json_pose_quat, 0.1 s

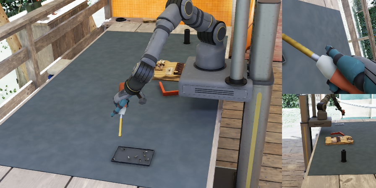R 348 396 146, -5 -41 -91, 98 14 -11, 0, tips 58 79 65, 17 26 69, 4 21 57. Base. Camera -47 1532 831, 25 -85 -46, -97 -26 -4
{"arm": {"position": [0.348, 0.396, 0.146], "rotation": [0.116, 0.634, 0.745, -0.174], "gripper": 0.000, "thumb": [0.058, 0.079, 0.065], "index": [0.017, 0.026, 0.069], "middle": [0.004, 0.021, 0.057]}, "base": [0.000, 0.000, 0.000]}

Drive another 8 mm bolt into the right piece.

{"arm": {"position": [0.333, 0.393, 0.138], "rotation": [0.058, 0.695, 0.695, -0.175], "thumb": [0.054, 0.080, 0.068], "index": [0.017, 0.026, 0.062], "middle": [0.005, 0.025, 0.051]}}
